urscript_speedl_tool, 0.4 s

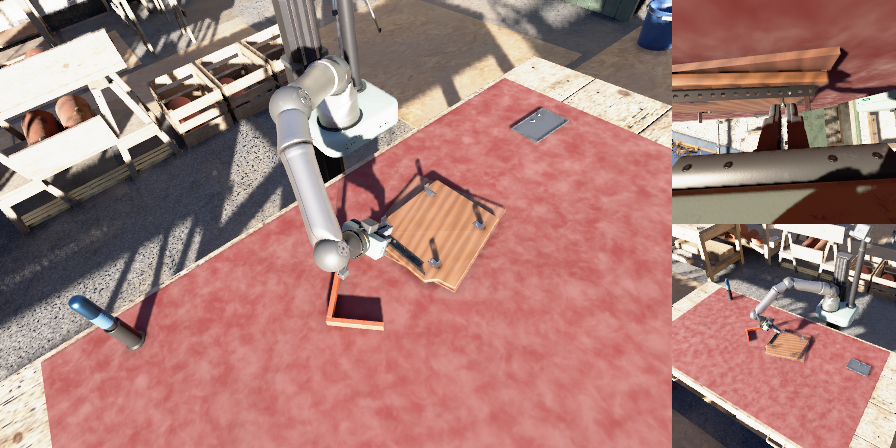R 17 760 582, 54 54 65, -77 0 64, 6. Base. Camera 808, -11 77 62, 99 15 0

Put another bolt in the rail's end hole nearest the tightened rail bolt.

speedl(in_tool([0.003, 0.001, 0.002, 0.00, 0.00, 0.00]), a=5)
rq_move(244)
set_base([0.000, 0.000, 0.000])
